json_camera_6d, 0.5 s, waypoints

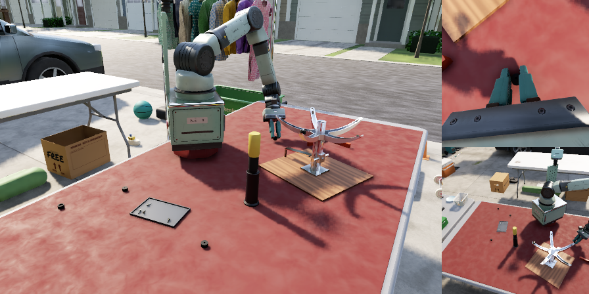R 248 -53 1436, 4 97 -25, -100 2 -9, 18. Camera 548, 1 -92 -40
{"arm": {"position": [0.248, -0.053, 1.436], "rotation": [0.078, -0.257, -0.963, -0.996, 0.023, -0.087], "gripper": 0.018}}

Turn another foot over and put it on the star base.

{"arm": {"position": [0.248, -0.051, 1.431], "rotation": [0.089, 0.099, -0.991, -0.996, 0.030, -0.086], "gripper": 0.014}}
